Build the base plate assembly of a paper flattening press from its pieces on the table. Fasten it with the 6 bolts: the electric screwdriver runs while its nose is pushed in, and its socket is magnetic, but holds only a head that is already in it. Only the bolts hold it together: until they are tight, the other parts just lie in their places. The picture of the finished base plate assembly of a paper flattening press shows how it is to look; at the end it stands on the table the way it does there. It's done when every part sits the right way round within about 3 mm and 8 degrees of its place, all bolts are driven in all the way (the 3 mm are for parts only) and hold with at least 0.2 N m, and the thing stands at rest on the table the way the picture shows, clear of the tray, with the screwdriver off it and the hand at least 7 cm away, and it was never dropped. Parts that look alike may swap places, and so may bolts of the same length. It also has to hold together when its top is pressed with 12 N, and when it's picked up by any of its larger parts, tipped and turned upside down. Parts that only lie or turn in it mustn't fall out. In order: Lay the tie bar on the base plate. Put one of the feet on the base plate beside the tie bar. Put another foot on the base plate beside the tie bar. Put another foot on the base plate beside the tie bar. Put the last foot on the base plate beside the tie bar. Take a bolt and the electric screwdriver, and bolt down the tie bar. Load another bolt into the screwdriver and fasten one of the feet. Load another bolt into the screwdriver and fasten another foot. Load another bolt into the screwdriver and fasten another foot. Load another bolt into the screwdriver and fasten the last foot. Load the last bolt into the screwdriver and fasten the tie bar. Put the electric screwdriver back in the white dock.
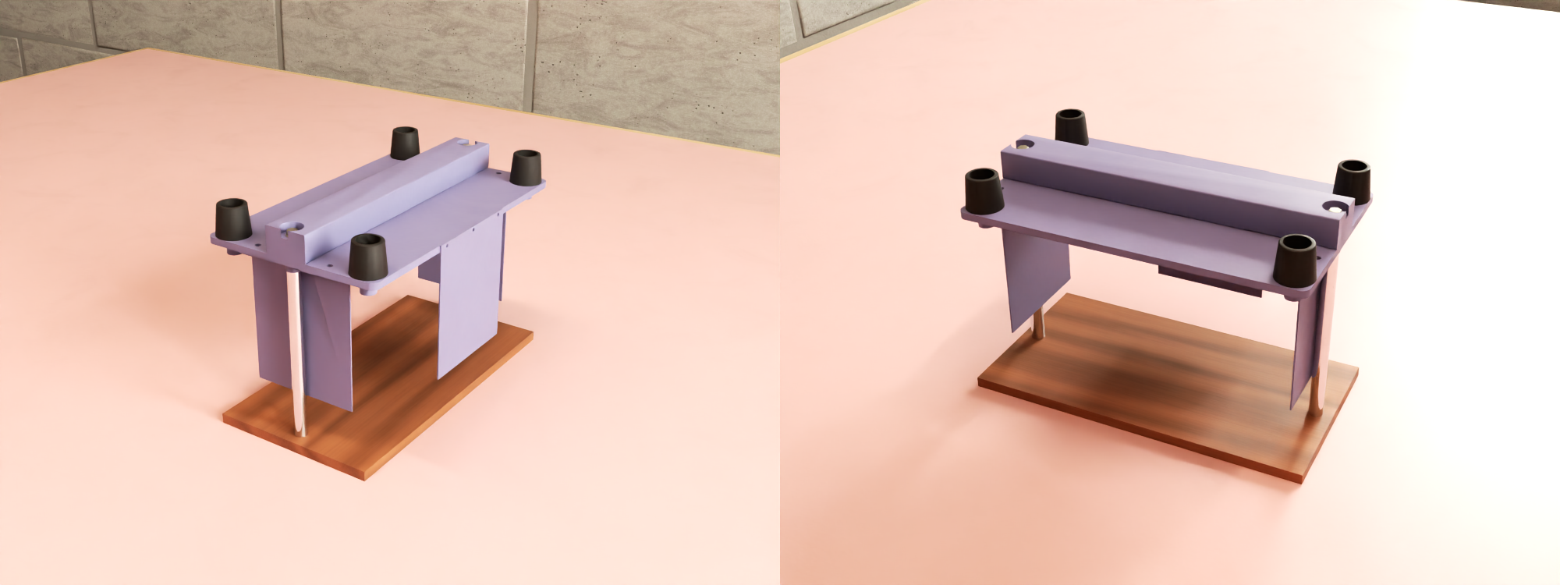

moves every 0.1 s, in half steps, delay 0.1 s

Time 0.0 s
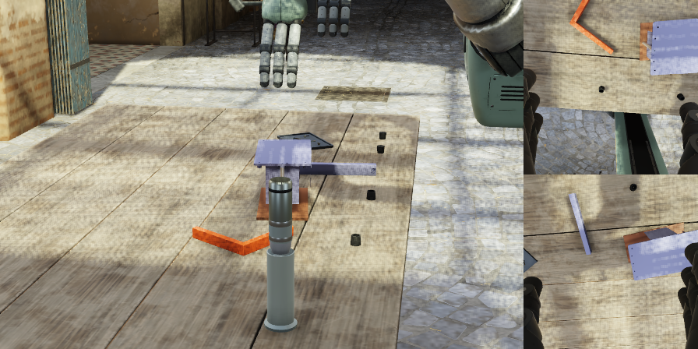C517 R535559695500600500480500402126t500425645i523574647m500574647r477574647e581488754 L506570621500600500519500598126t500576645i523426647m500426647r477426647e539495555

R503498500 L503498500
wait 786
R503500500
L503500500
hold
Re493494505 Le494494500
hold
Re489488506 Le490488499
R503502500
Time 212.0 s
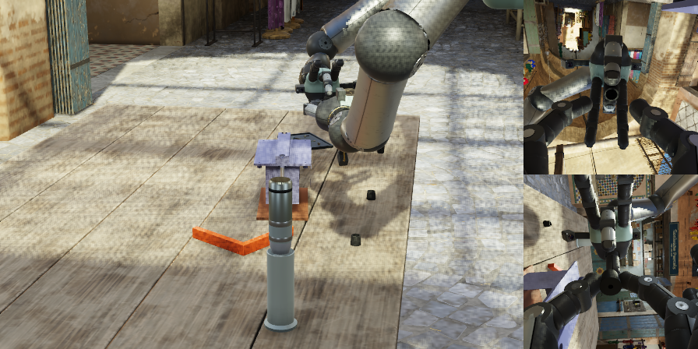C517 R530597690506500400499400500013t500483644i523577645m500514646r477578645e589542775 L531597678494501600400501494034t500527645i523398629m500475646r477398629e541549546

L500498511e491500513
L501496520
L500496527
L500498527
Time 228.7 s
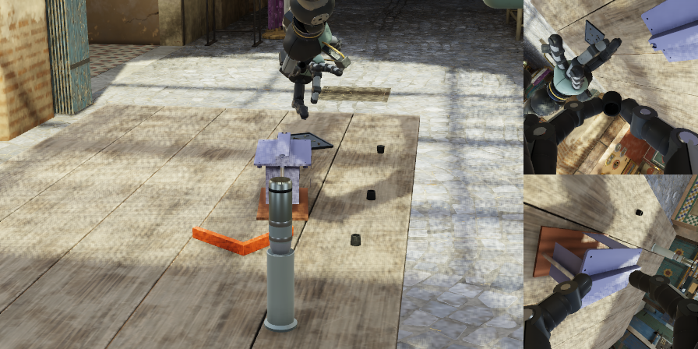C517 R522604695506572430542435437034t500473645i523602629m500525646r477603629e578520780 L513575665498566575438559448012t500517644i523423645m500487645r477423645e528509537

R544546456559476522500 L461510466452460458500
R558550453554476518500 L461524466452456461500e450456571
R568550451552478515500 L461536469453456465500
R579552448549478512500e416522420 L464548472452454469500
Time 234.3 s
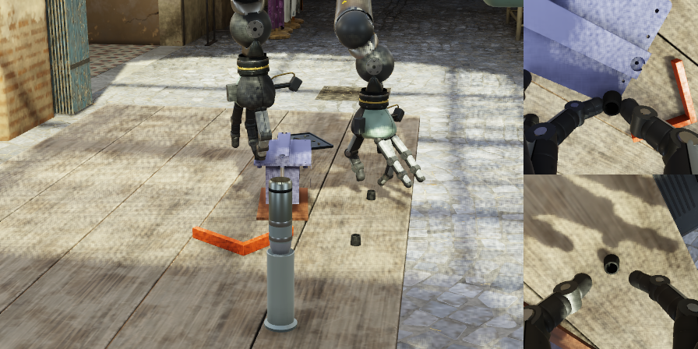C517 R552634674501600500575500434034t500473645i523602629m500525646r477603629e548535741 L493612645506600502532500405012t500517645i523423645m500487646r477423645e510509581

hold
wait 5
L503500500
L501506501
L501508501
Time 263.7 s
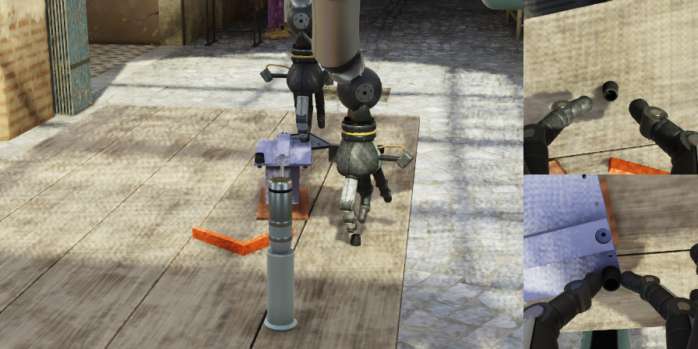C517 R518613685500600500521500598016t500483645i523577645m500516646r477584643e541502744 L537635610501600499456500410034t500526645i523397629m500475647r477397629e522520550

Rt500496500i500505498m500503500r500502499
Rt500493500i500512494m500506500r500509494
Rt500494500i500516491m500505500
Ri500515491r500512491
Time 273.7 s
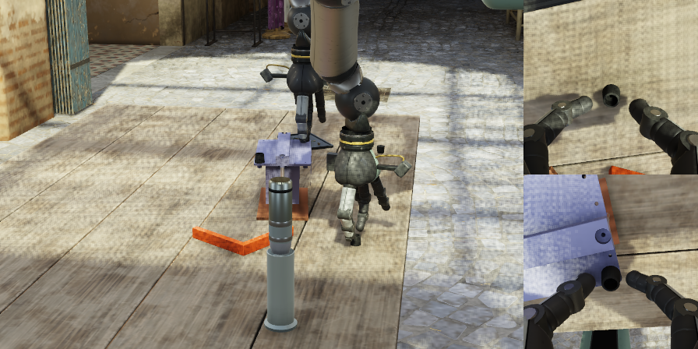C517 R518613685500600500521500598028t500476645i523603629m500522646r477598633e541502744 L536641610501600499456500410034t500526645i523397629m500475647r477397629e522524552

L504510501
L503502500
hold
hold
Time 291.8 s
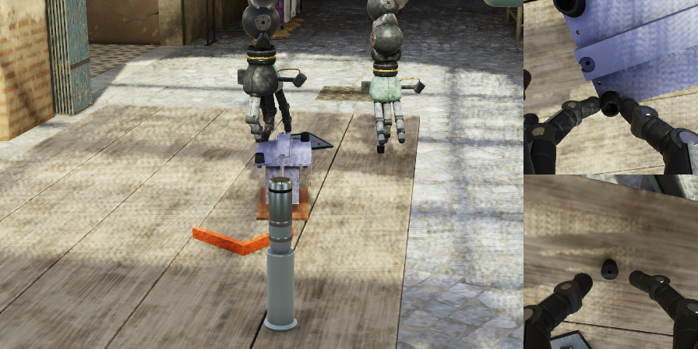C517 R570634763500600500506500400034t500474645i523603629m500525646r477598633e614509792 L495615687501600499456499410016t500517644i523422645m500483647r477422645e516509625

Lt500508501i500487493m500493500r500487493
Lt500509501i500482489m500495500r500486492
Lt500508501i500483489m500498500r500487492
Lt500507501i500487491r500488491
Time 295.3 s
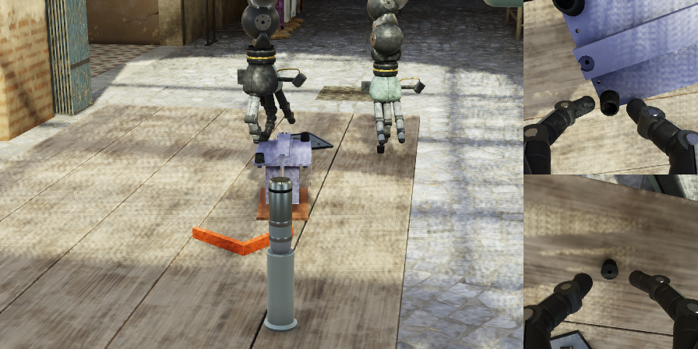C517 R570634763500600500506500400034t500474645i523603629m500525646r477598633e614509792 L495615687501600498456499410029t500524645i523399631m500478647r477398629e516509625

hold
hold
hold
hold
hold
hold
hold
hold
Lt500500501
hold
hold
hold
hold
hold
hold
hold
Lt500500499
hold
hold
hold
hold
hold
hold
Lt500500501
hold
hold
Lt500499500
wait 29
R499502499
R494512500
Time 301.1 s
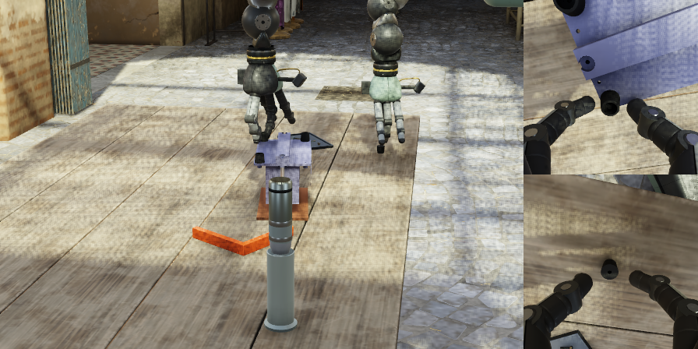C517 R570634763500600500506500400034t500474645i523603629m500525646r477598633e614509792 L495615687501600498456499410029t500524645i523399631m500478647r477398629e516509625

R492520500
R496526499
R499524499
R500518500e480506498
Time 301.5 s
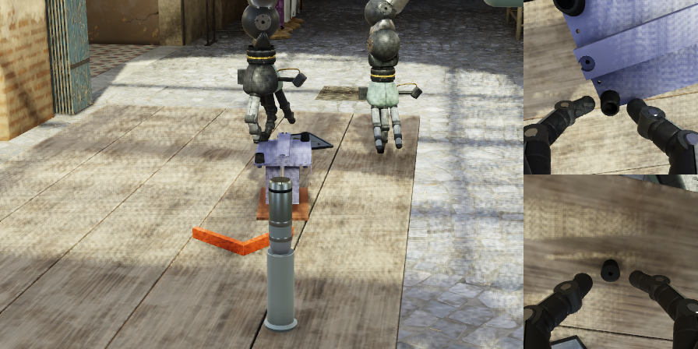C517 R569640763501600500506500400034t500474645i523603629m500525646r477598633e610512792 L495615687501600498456499410029t500524645i523399631m500478647r477398629e516509625

R500510500
hold
hold
Rt500502500m500499500
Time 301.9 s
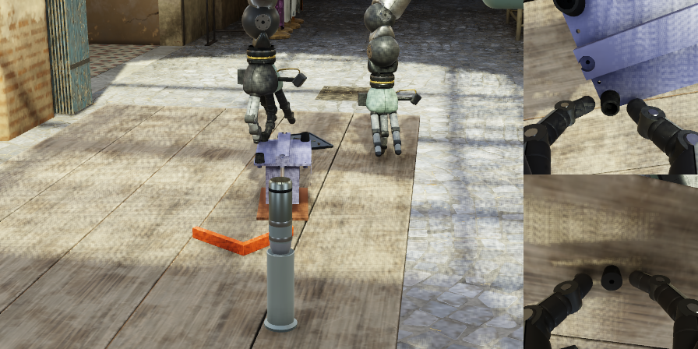C517 R569642763500600500506500400033t500474645i523603629m500525646r477598633e608512792 L495615687501600498456499410029t500524645i523399631m500478647r477398629e516509625

Rt500505500m500496500 Lt500499501
Rt500508500m500492500
Rt500511500m500490500
Rt500506500m500495500
Rt500504498i500498502m500494498r500504497
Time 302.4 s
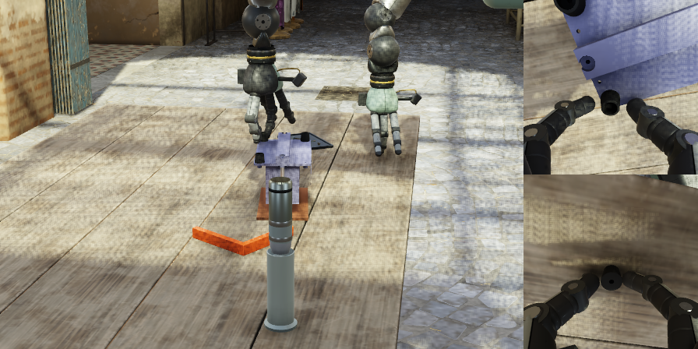C517 R569642763500600500506500400017t500482645i523603629m500517647r477598633e608512792 L495615687501600498456499410029t500524646i523399631m500478647r477398629e516509625

Rt500507497i500494505m500489496r500501499
Rt500509496m500486494r500497502 Lt500500499
Ri500494505m500487495r500493505
Ri500494505r500494505
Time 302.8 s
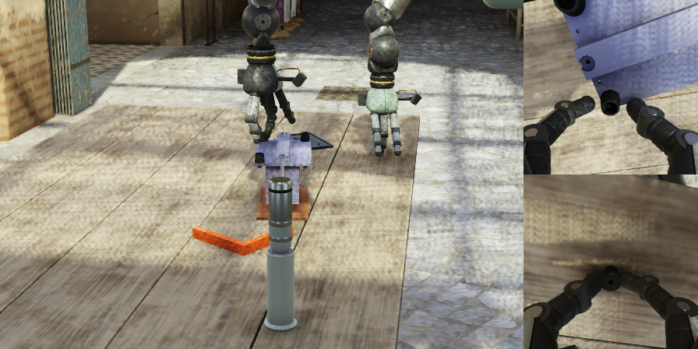C517 R569642763500600500506500400014t500484644i523597634m500515646r477596635e608512792 L495615687501600498456499410029t500524645i523399631m500478647r477398629e516509625

Ri500494505r500493505
Ri500493505r500493504
Ri500494504r500495504
Rr500494504
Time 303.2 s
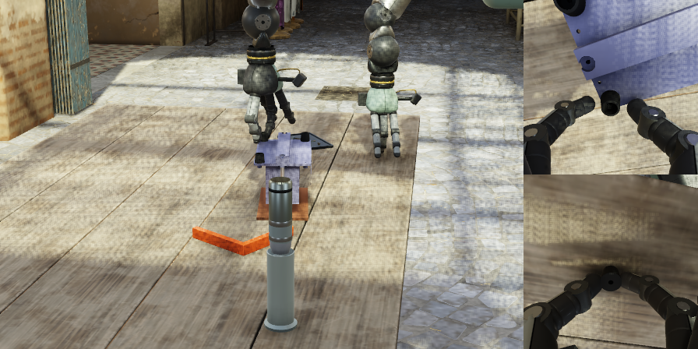C517 R569642763500600500506500400014t500484644i523589640m500515646r477588640e608512792 L495615687501600498456499410029t500525645i523399631m500478647r477398629e516509625

Ri500496502r500494504
Ri500496502r500498501
Ri500496502
Ri500496502r500501499
Ri500496502r500499501 Lt500499500
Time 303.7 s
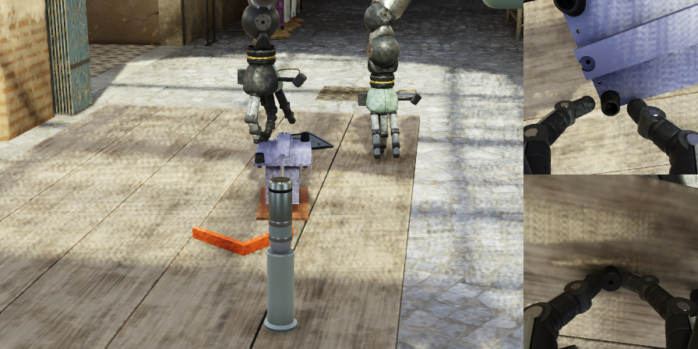C517 R569642763500600500506500400014t500484644i523583643m500515646r477585642e609512792 L495615687501600498456499410029t500525645i523399631m500478647r477398629e516509625

Ri500496502r500497501
Ri500496502r500498501
Rr500501499
Rr500499500
hold
Ri500499500r500497501
Rr500496501
Ri500499500r500497501
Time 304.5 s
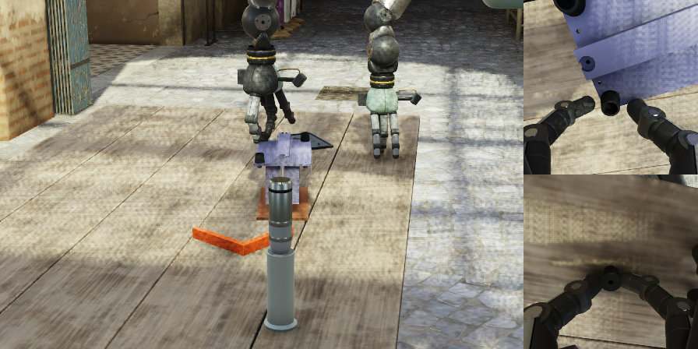C517 R569642763500600500506500400014t500484644i523578645m500515646r477578645e609512792 L495615687501600498456499410029t500524645i523399631m500478647r477398629e516509625

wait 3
Lt500499501
R501492499 L503494497
R500484497 L503484497
R497472492497498503500 L500468497501500499500t500499500
R492464482492494506500 L503456494506500497500t500502500m500498500
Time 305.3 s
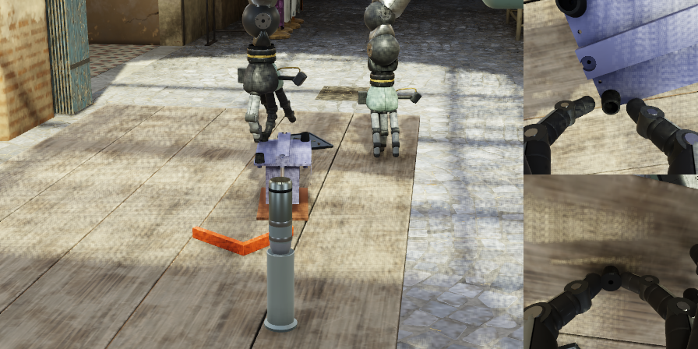C517 R568640763500600500506500400014t500484644i523577645m500515646r477578645e611511792 L495613687502600499456499410028t500524646i523399631m500478647r477398629e515507624

R488460469483486509500 L511446488518500492500t500503500m500497500
R480458454475480515500 L519444482529500486500e468478402
R471458437468474522500e535486503 L528446479542500479500
R469458425463470528500 L537448477553500473500t500501499
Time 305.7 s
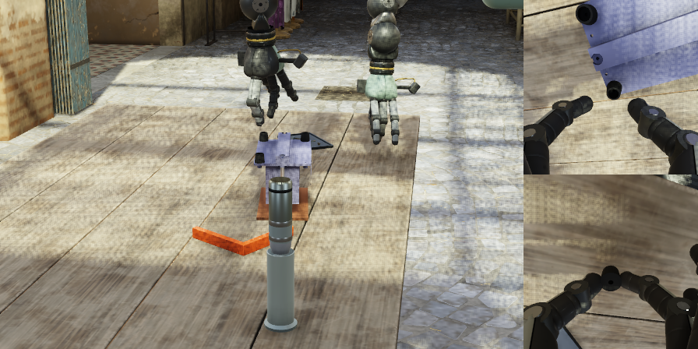C517 R564632755492598484518486403014t500484644i523577645m500515646r477578645e619508793 L498602686509599514456517412033t500526646i523399631m500475647r477398629e509503603

R466456422460470531500 L536454473557500471500
R466458422460470534500 L537468469558500470500
R462460426465472535500 L539476473562500468500
R462464432467476535500 L543486474562500468500
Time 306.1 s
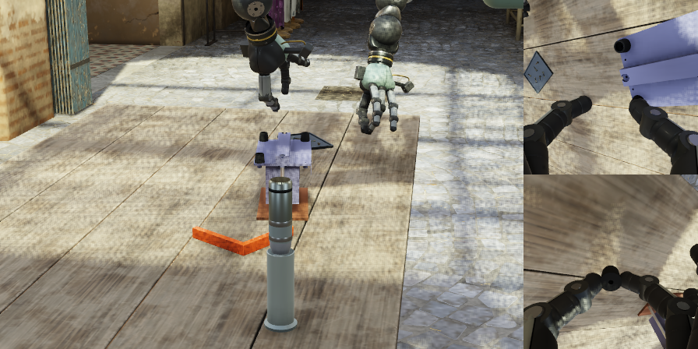C517 R556622738477586455545468417013t500484644i523577645m500515646r477578645e622506793 L506592681528581552465559427034t500527645i523399631m500475647r477398629e512513571

R463464431467478538500 L542498476561500469500
R465462429468478541500 L539508479560500471500
R462462426468478544500 L540518477560500471500
R458462425469482545500e455528496 L539526479557500471500
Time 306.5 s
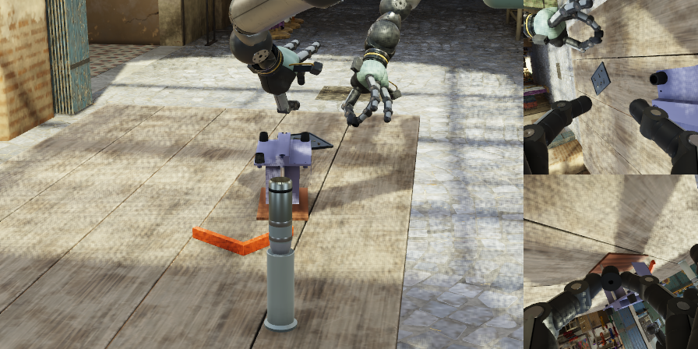C517 R547614722466564431568466435013t500484644i523577645m500515646r477578645e619510793 L515591677542543580482590461034t500527645i523399631m500475647r477398629e523531555

R456462421468484546500t500508498 L536532485551498474500
R456460421468486549500 L532532495544498479500
R465462423471490549500m500487495 L529524507531500485500
R470464429473494546500 L525514517515500492500
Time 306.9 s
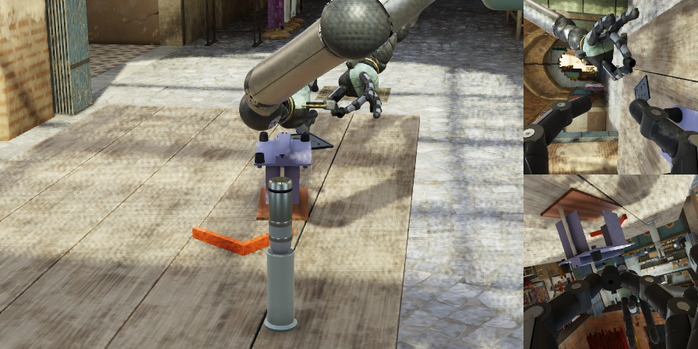C517 R537605705458532415584480450013t500484644i523577645m500515646r477578645e607519790 L522596676546505589499600495034t500527645i523399631m500475647r477398629e531546557

R475470436475496542500t500508497 L516504518507498498500
R478478444479496535500 L510500512
R481484458485498525500
R488488475492500514500 L503498500
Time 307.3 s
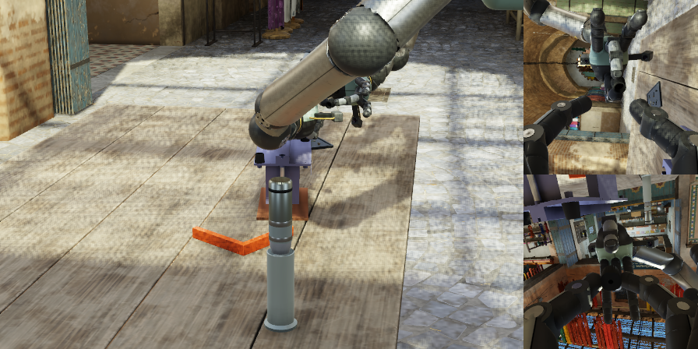C517 R531599692456505410590497456013t500484644i523577645m500515646r477578645e599531785 L525597679545500589501600499034t500527645i523399631m500475647r477398629e532549558

R497494489496502507500
hold
hold
hold
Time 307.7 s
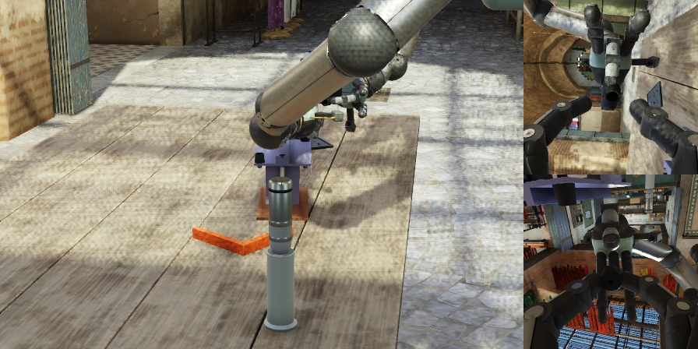C517 R530598690455500411589500455013t500484644i523577645m500515646r477578645e599533784 L525597679545500589501600499034t500527645i523399631m500475647r477398629e532549558

hold
R501498499
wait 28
Rm500488496
hold
hold
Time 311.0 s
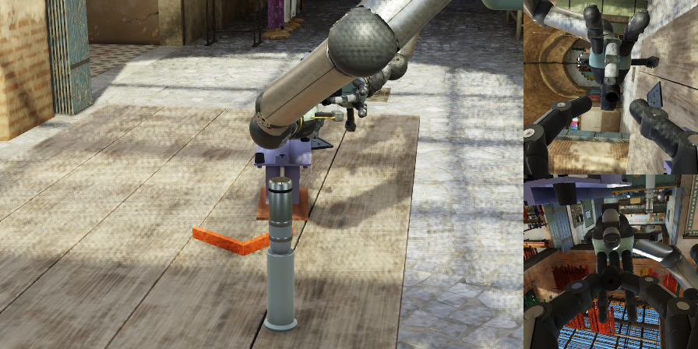C517 R530598690455500411589500455013t500484644i523577645m500515646r477578645e599533784 L525597679545500589501600499034t500527645i523399631m500475647r477398629e532549558

Rm500487495
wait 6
L503500500
L505500510
L509500519
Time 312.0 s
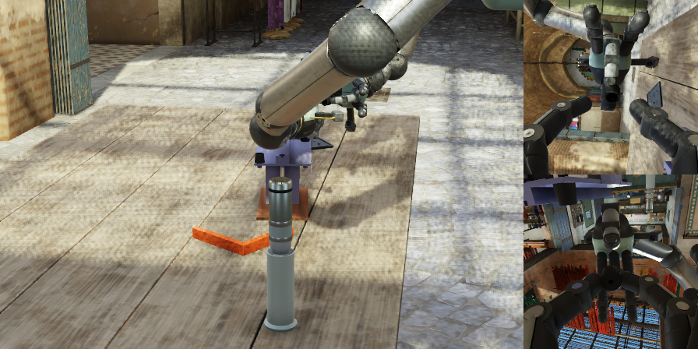C517 R530598690455500411589500455013t500484644i523577645m500515646r477578645e599533784 L525598680545500589501600499034t500527645i523399631m500475647r477398629e532549559

L512500525
L512500525
L511500518
L507498510
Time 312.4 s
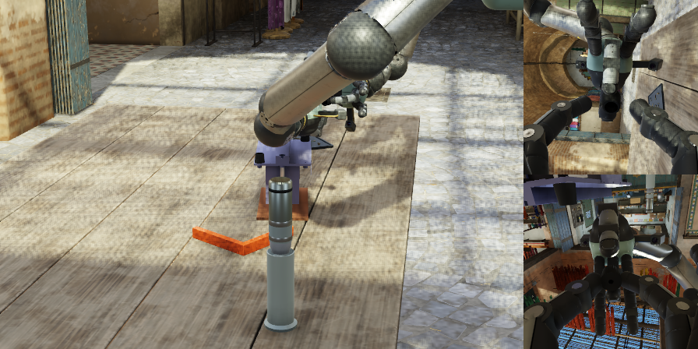C517 R530598690455500411589500455013t500484644i523577645m500515646r477578645e599533784 L528598685545500589501600499034t500527645i523399631m500475647r477398629e532551562

L506498503
hold
hold
Lt500498500i500498498m500503500
Lt500495500m500506500
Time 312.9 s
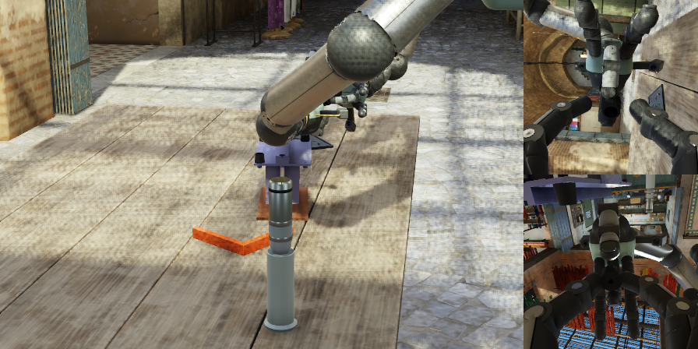C517 R530598690455500411589500455013t500484644i523577645m500515646r477578645e599533784 L528598686545500589501600499034t500527645i523399631m500475647r477398629e532551562

Lt500492500m500509500
Lt500489500m500511500
Lt500490500m500506500
Lt500496500m500506499
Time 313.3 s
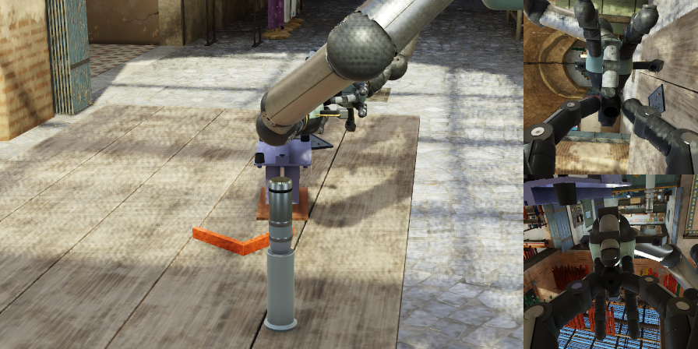C517 R530598690455500411589500455013t500484644i523577645m500515646r477578645e599533784 L528598686545500589501600499015t500517645i523400632m500485647r477398629e532551562

Lt500500499m500504499
Lt500497498i500499499m500509496r500502501
Lt500493497i500502502m500514494r500505504
Lt500491497i500505504m500515494r500506505
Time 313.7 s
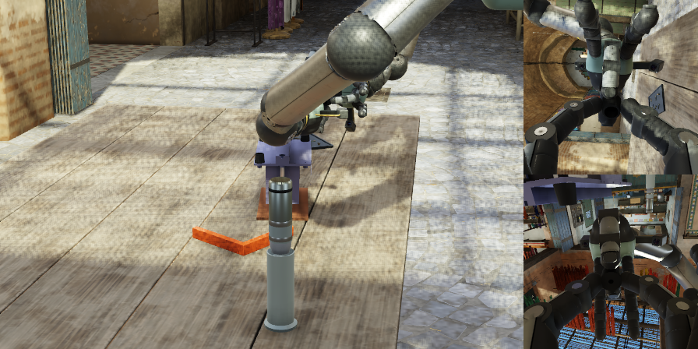C517 R530598690455500411589500455013t500484644i523577645m500515646r477578645e599533784 L528598686545500589501600499013t500517644i523401633m500486646r477400631e532551562

Lt500491497i500507505r500506505
Li500507505r500506505
Li500507505r500507505
Li500507504r500507504
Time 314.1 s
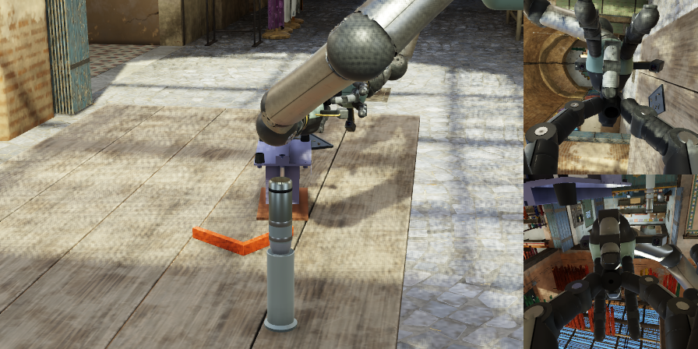C517 R530598690455500411589500455013t500484644i523577645m500515646r477578645e599533784 L528598686545500589501600499013t500517644i523409639m500486646r477407637e532551562

Lr500507504
Li500504502r500507504
Li500505503r500507504
Li500506503r500507504
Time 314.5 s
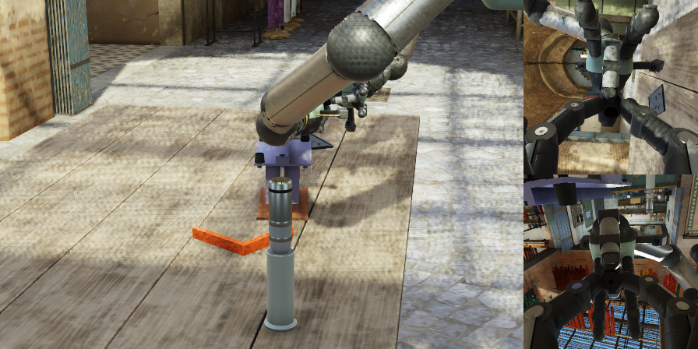C517 R530598690455500411589500455013t500484644i523577645m500515646r477578645e599533784 L528598686545500589501600499013t500517644i523416642m500486646r477416642e532551562

Li500504502r500505503
Li500502501r500504502
Li500502501
Rt500507497m500488495 Lr500501500
Rt500503499m500495498 Lr500501500
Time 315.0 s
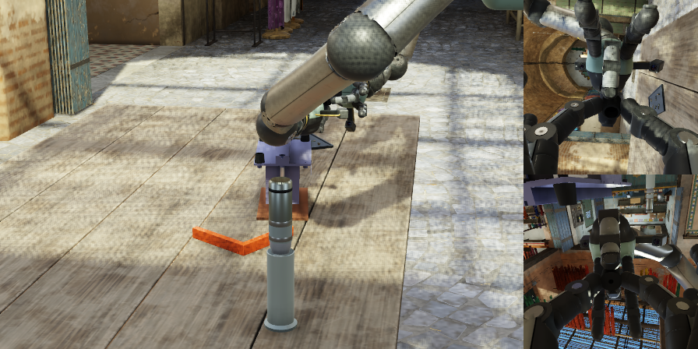C517 R530598690455500411589500455013t500484644i523577645m500515646r477578645e599533784 L528598686545500589501600499013t500517644i523421645m500486646r477422645e532551562

Rt500499500m500500501
Rm500501500 Li500501500
Rt500499500
Rt500499500m500501499 Li500501500
Rt500498500m500502500
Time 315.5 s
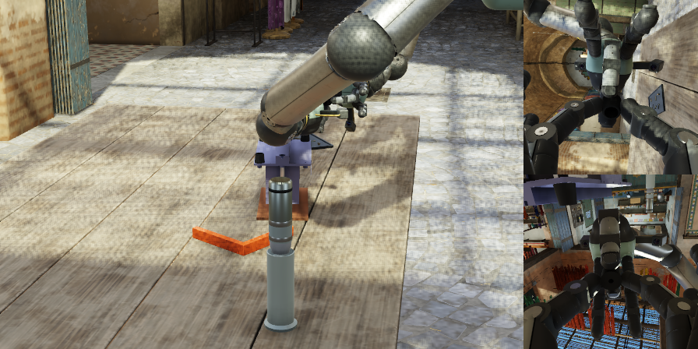C517 R530598690455500411589500455017t500482645i523577645m500517646r477578645e599533784 L528598686545500589501600499013t500517644i523422645m500486646r477423645e532551562

Rt500494500i500505498m500506500r500505498
Rt500492500i500513493m500507500r500514492
Ri500514492m500506500r500517491
Ri500513492r500516490
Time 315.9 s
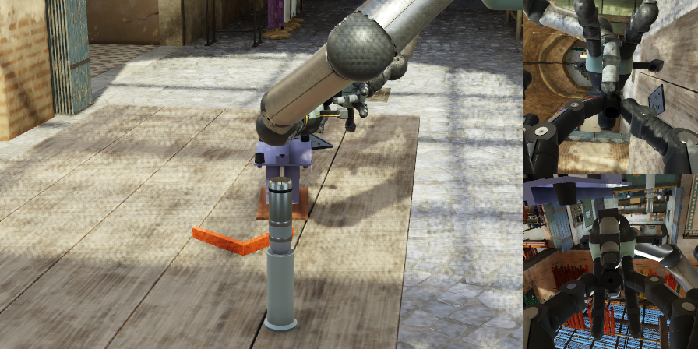C517 R530598690455500411589500455028t500477645i523585641m500522646r477586641e599533784 L528598686545500589501600499013t500517644i523423645m500487646r477423645e532551562

Ri500512492r500511492
Ri500510493r500507494
Ri500507494
hold
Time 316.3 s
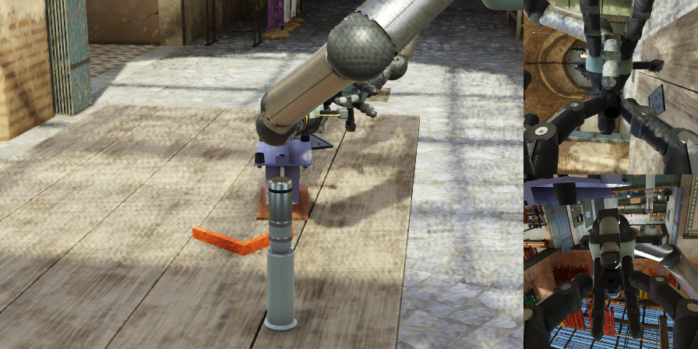C517 R530598690455500411589500455033t500474645i523600632m500525646r477600631e599533784 L528598686545500589501600499013t500517644i523423645m500487646r477423645e532551562

Ri500502498
Ri500504496
Ri500504496
hold
Ri500504496
Ri500504496
